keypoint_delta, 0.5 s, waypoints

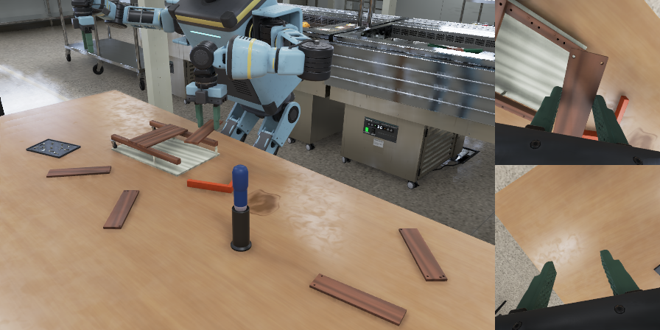R -619 366 1777, 0 100 -1, 49 0 -87, 60. L -119 492 1278, 1 100 0, 94 -1 -34, 42. Base. Camera 619, 0 44 90, 100 0 0

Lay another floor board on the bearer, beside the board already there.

R500501500 L409481582484501487515500511
